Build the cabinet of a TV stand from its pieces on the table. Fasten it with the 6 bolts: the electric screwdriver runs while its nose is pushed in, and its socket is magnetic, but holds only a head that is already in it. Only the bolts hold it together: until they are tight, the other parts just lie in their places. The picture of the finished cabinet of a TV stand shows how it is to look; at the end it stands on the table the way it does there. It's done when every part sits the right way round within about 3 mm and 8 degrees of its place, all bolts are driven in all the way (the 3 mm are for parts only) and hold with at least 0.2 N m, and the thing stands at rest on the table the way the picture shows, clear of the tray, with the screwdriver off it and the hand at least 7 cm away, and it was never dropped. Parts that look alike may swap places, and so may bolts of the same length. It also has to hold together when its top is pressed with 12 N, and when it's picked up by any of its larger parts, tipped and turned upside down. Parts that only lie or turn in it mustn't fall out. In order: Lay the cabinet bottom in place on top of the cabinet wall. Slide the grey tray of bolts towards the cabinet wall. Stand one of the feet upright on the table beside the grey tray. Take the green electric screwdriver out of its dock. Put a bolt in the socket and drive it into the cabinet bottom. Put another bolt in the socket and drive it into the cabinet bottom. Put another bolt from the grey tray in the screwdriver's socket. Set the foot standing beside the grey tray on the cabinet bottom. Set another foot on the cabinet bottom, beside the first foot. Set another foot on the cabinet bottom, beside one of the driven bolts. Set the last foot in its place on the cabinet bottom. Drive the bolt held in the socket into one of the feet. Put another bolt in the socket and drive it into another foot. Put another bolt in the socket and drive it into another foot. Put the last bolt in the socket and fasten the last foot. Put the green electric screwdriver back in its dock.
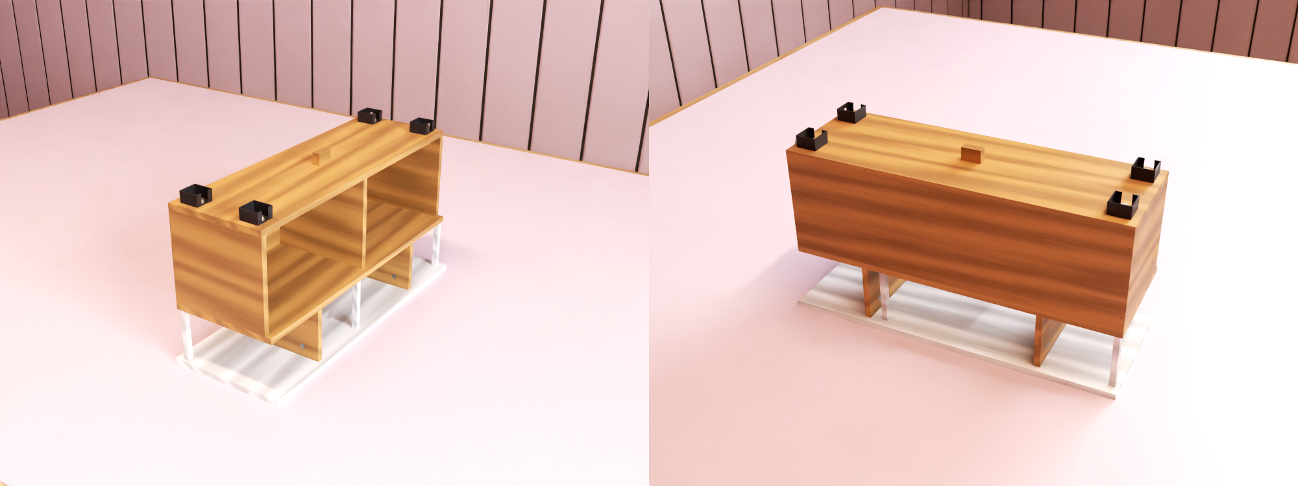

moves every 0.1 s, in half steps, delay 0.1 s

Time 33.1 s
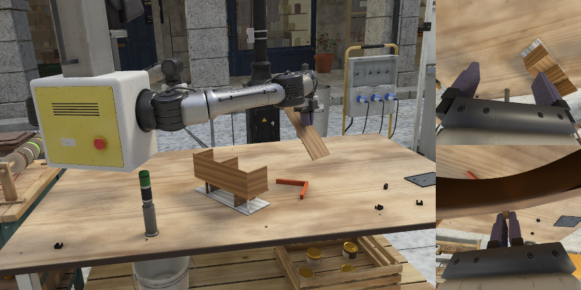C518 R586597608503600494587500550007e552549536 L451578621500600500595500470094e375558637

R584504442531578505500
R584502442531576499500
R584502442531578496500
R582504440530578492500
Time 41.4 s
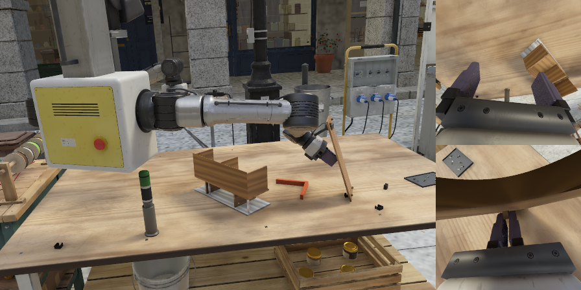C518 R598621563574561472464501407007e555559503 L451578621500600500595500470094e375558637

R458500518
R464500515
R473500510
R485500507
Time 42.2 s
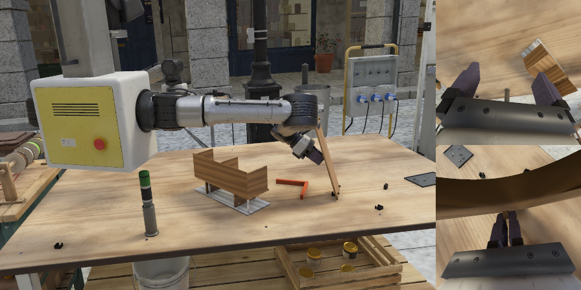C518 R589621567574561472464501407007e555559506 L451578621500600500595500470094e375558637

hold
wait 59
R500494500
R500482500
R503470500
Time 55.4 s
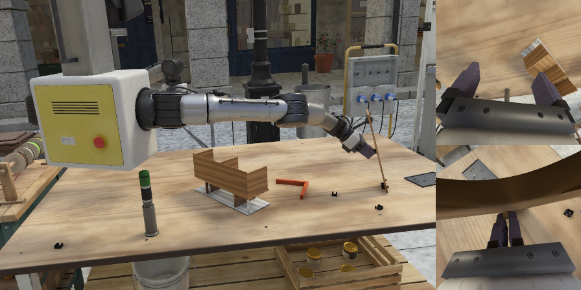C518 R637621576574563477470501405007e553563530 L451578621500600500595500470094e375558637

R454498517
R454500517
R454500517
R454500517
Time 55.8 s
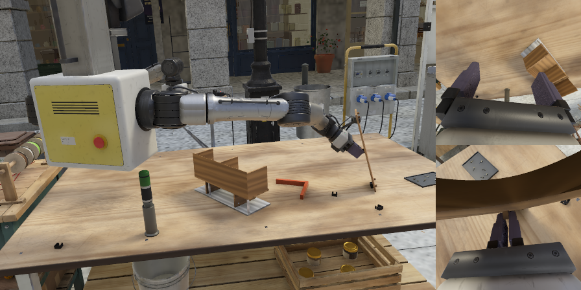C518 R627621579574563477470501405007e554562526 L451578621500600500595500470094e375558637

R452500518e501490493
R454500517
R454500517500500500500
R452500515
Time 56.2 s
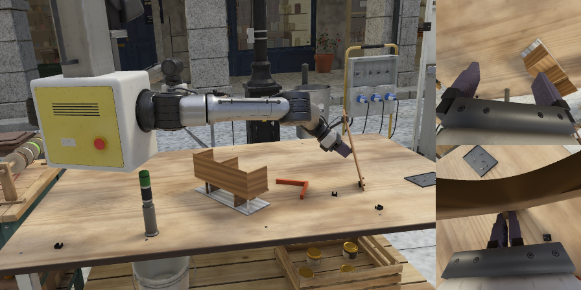C518 R617621583574563477470501405007e554560524 L451578621500600500595500470094e375558637

R451502517
R451502517
R452502518
R452502518
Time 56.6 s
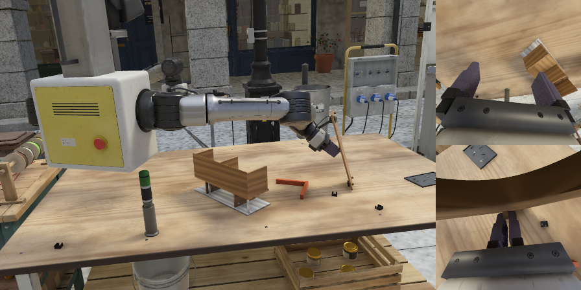C518 R607621586575563477470501405007e554560524 L451578621500600500595500470094e375558637

R454500517
R458500515e499494510
R466500512
R476502508
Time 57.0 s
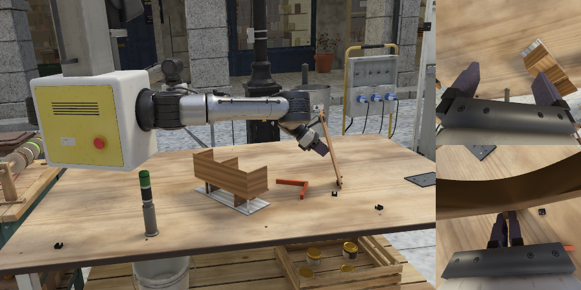C518 R598621589574563477470501405007e554560525 L451578621500600500595500470094e375558637

R487500505
R497496500
hold
R504496498
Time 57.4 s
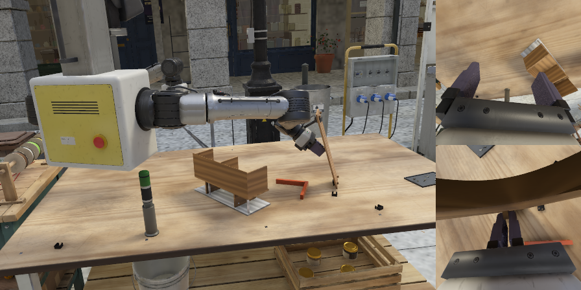C518 R595621590574563477470501405007e554560526 L451578621500600500595500470094e375558637

hold
hold
R500500500
hold
hold
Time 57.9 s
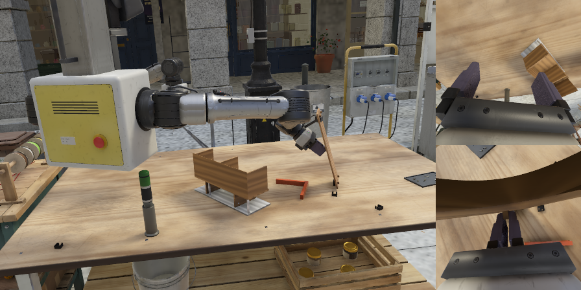C518 R596621590574563477470501405007e554560525 L451578621500600500595500470094e375558637

hold
hold
hold
hold
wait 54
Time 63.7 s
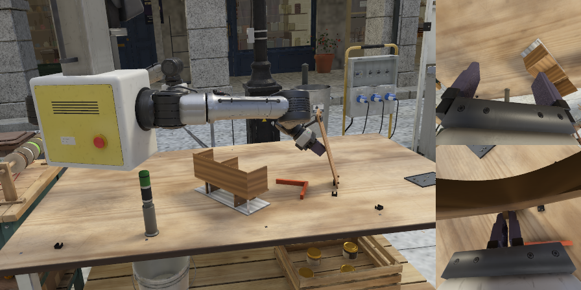C518 R596621590574563477470501405007e554560525 L451578621500600500595500470094e375558637

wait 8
R500494500
R500482500
R500464500
R501444499
R503426500
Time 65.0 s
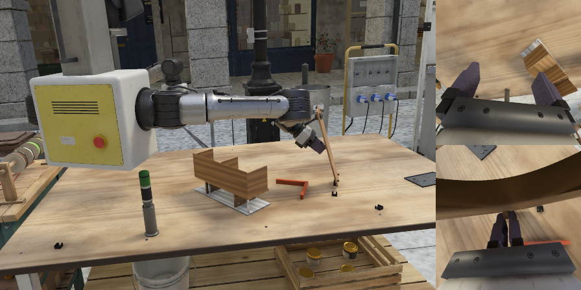C518 R595617589574563477470501405007e554559524 L451578621500600500595500470094e375558637

R501416501
R500422500
R500444500
R500466500
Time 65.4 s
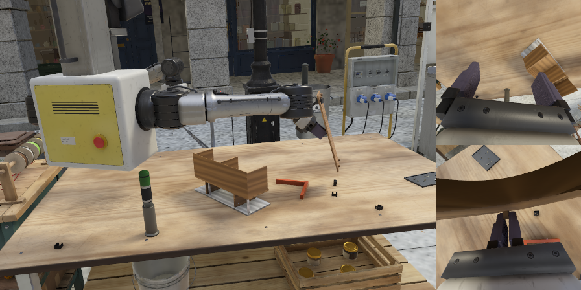C518 R596601589574563477470501405007e555555520 L451578621500600500595500470094e375558637

hold
R500496500
hold
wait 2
B503501501
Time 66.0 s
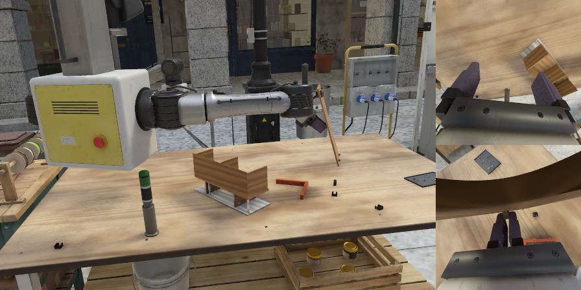C518 R596597589574563477469501405007e555554520 L451578621500600500595500470094e375558637

B511504506
B524510514
B538516521
B549520526
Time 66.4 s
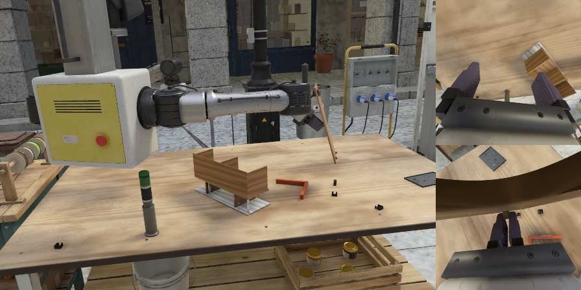C518 R594597600575563479472501404007e555554527 L448579628500600499596500472094e372558641

B556522530
B558522531
B557520530
B552516527
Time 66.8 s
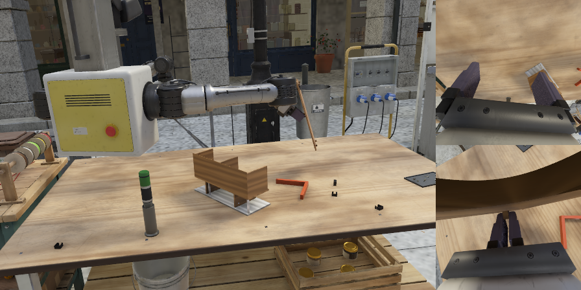C518 R583597642576563485480501402007e551554563 L436578657500600500598500481094e360558662

B543512523
B530508516
B516504509
hold
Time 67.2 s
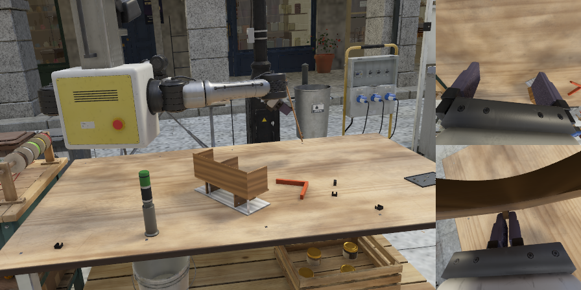C518 R576597671577563490486501401007e548554593 L428578677500600500599500486094e351558678

hold
hold
hold
hold
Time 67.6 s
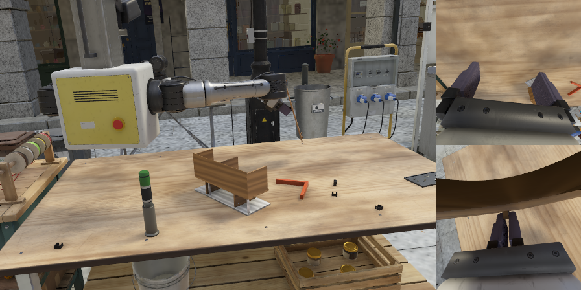C518 R576597670577563490486501401007e548554595 L428578676500600500599500487094e350558679

hold
hold
hold
hold
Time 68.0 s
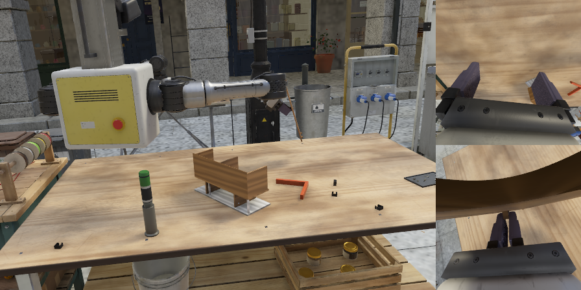C518 R576597670577563490486501401007e548554595 L428578676500600500599500487094e350558679

hold
hold
R500502500 L500502500
R500514500e500514500 L500514500
R500530500e500532500 L500532500
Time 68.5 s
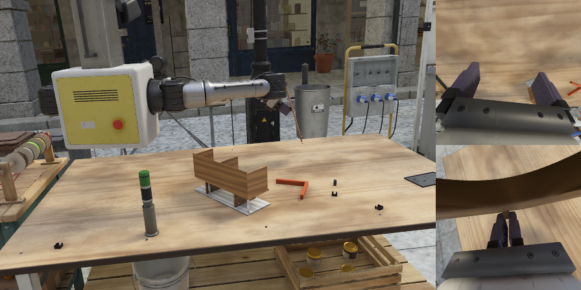C518 R576597670577563490486501401007e548554595 L428579677500600500599500487094e350558679

R500546500e500548500 L500548500e500548500
R500552500e500556500 L500554500e500554500
R500556500e500558500 L500556500e500558500
R500552500e500554500 L500552500e500554500
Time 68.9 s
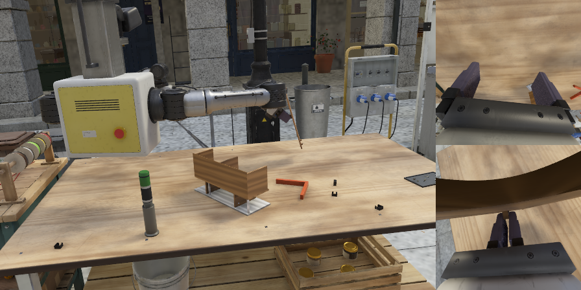C518 R576607670577563490486501401007e548563595 L428589677500600500599500487094e350566679

R500542500e500542500 L500540500
R500524500 L500524500
hold
hold
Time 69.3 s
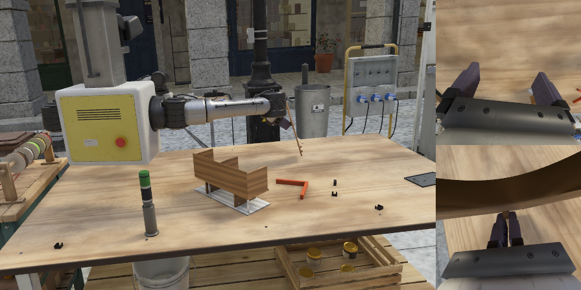C518 R576615670577563490486501401007e548571595 L428596676500600500599500487094e350575679

hold
hold
hold
hold
hold
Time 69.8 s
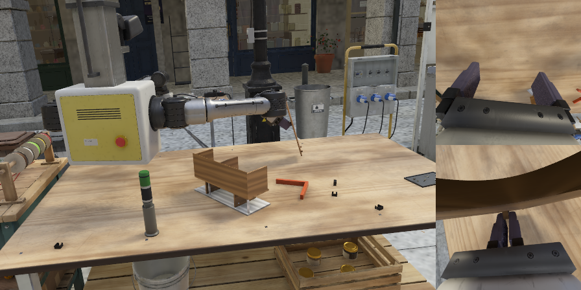C518 R576615670577563490486501401007e548571595 L428596677500600500599500487094e350575679

R499498499
R493492485500494503500
R487484468500484508500
R497484448500464523500
R514486433499446533500
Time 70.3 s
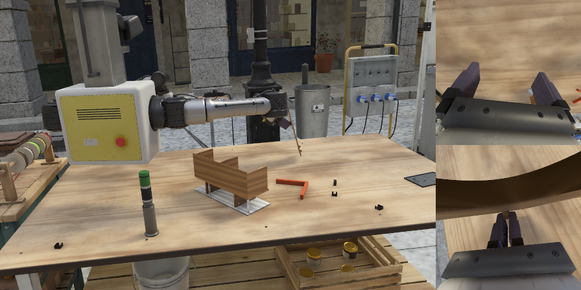C518 R574613667575565494492501400007e549570590 L428596677500600500599500487094e350575679

R530492429495434540500
R538498431490428543500
R542502438485428541500
R548504441481428537500
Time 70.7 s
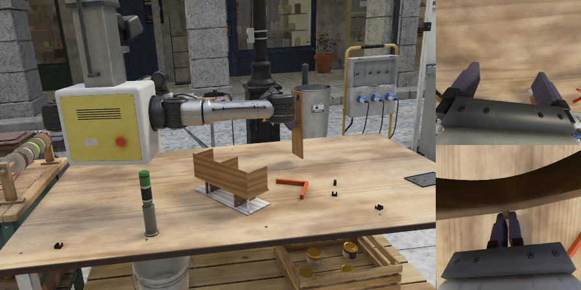C518 R579612653552583519535499406007e551569564 L428596676500600500599500487094e350575679

R551506444475428534500
R554506444471426530500
R555508442467426526500
R557510441464428521500
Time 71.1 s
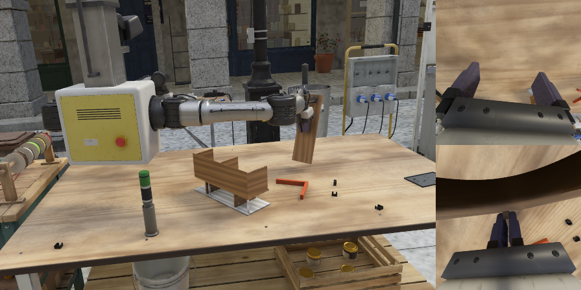C518 R590613641517596520577499436007e550568557 L428596677500600500599500487094e350575679

R561512442459428516500
R562512443456426511500
R567512445456426505500
R571514446456428500500
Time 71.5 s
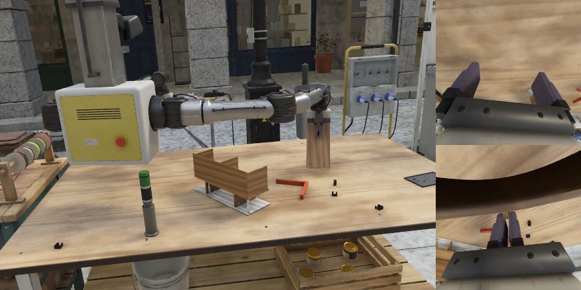C518 R603616629500600496599500484007e551568569 L428596677500600500599500487094e350575679

R575516447455428493500
R577516449456426485500e497502541
R580518452459426480500
R584520453461426477500
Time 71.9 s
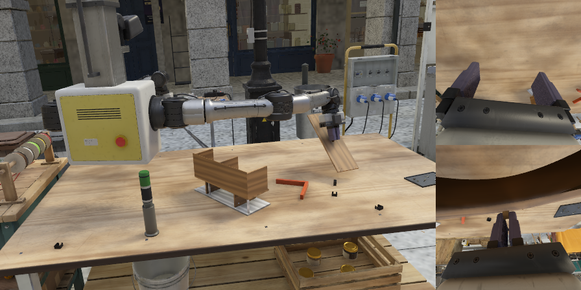C518 R618619619512594468594500535007e550570580 L428596677500600500599500487094e350575679

R585526457464426471500
R588528460467426468500
R587536464471426464500
R584544470478428462500
